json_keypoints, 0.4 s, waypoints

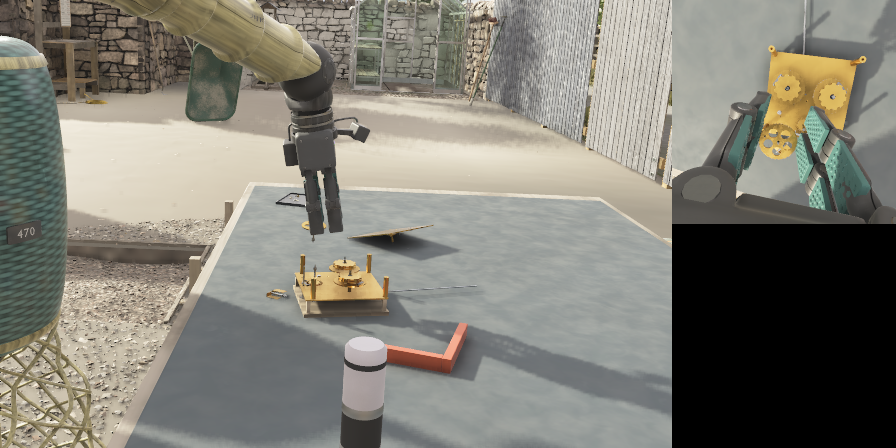R 574 269 135, 7 20 -98, 51 -85 -13, 38. Camera 1145 -717 428, -47 84 -26, 87 50 5
{"arm": {"points": [565.4, 245.2, 252.3, 559.5, 293.5, 138.9, 589.1, 244.7, 131.1]}}

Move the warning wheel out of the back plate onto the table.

{"arm": {"points": [583.4, 210.4, 250.1, 581.0, 267.7, 141.9, 583.2, 221.5, 128.2]}}
